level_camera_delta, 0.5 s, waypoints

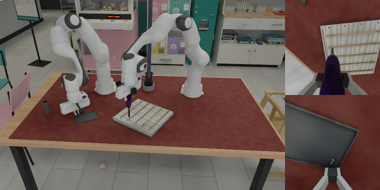R -459 946 1335, 0 100 0, -79 0 -62, 0. L -88 776 1267, -3 100 3, 64 0 77, 35. Camera 973, 0 51 86, 100 0 0

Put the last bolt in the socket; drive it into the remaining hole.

R503506497500501500500 L500504501500500500490
